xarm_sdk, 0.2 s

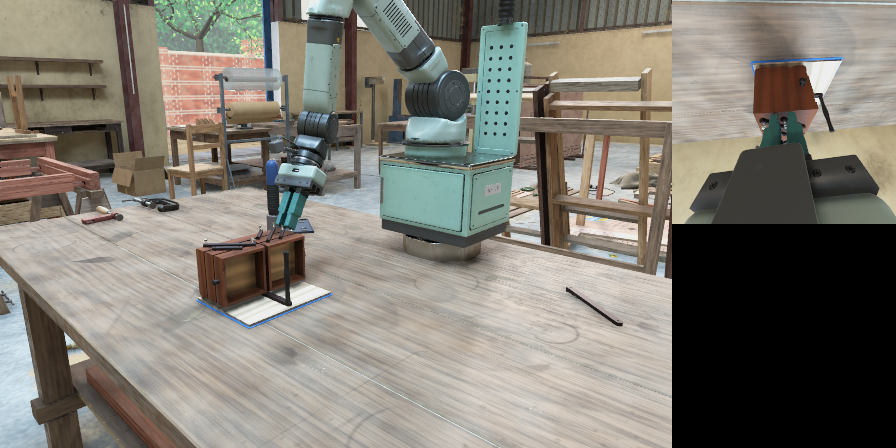R 406 -116 129, 51 10 -85, -19 98 0, 12. Camera 1030 668 389, -68 -69 -26, -71 70 -1
arm.set_servo_cartesian([405.8, -115.7, 128.9, 180.0, 31.6, -168.8])
arm.set_gripper_position(111)

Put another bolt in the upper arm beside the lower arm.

arm.set_servo_cartesian([405.8, -115.7, 129.0, 179.9, 31.7, -168.9])
